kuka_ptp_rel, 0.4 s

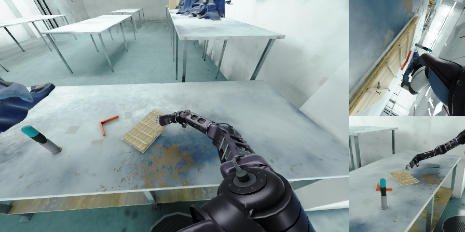R joints 38 44 -46 58 -46 37 15, 625 -274 66, 90 3 -43, -6 100 -5, 0, tips 15 33 90, 16 43 92, 6 36 60, -9 34 54, -18 33 48. Torso joints 671. Base. Head -34 44. Camera 119 -49 635, 59 -40 -70, -56 -83 0

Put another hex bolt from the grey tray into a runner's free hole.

PTP_REL {A1 -0.51, A2 -1.64, A3 1.06, A4 -2.65, A5 0.43, A6 0.92, A7 -2.81}
